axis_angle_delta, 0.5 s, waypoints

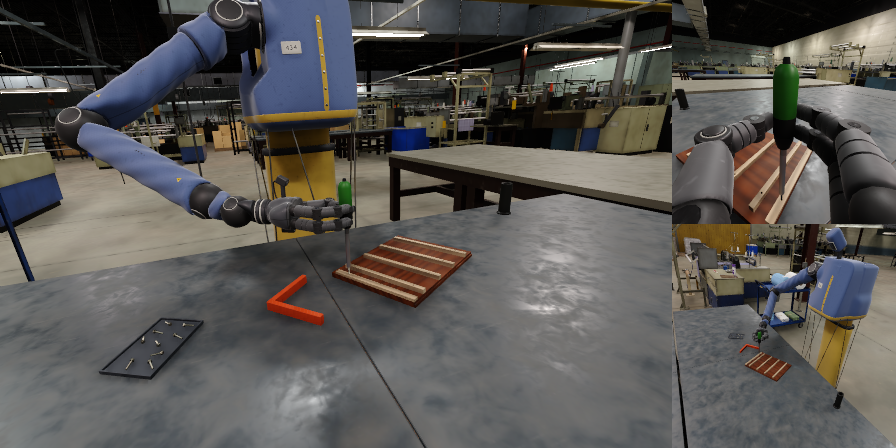R 693 -76 173, 49 87 0, 87 -49 -3, 21, tips 0 -22 176, 15 21 178, -15 22 177. Base. Camera 1343 -292 374, -91 27 -31, 30 95 -6

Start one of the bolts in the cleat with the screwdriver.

position: 0.0 0.1 -0.3; gripper: 0.7; thumb: 0.0 2.6 -1.1; index: 0.0 -2.0 -0.7; middle: 0.0 -1.9 -0.7
